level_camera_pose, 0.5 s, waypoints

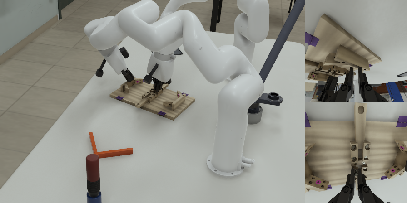R 55 828 1529, -9 98 18, -83 -17 53, 6. L -72 822 1593, 52 84 14, -22 -2 97, 11. Camera 896, 2 51 86, 100 -4 0
R514707632491598518417483553006 L482705648552584514478498597011

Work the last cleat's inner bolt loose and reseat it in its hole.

R513707631493597522417483552000 L483710647553584512478500598011
